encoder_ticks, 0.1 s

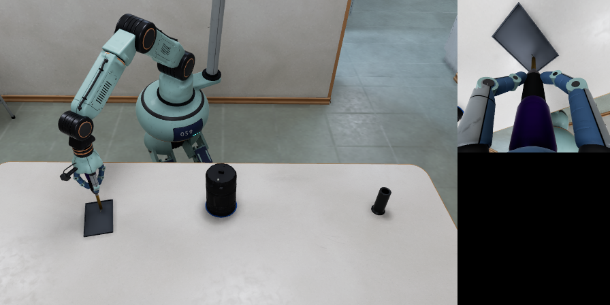R joints 58 36 82 11 56 118, 294 -484 127, 1 0 -100, -100 3 -1, 22, tips 0 -20 146, 16 10 146, -15 9 146. Torso joints 205. Base. Camera 1317 -610 1109, -63 40 -66, 53 85 1
2703,2461,2985,2170,2687,3396,22,0,-20,146,16,10,146,-15,9,146,205,0,0,2048

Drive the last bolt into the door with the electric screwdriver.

2702,2463,2985,2170,2685,3356,26,0,13,125,-22,-14,112,21,-12,113,205,0,0,2048
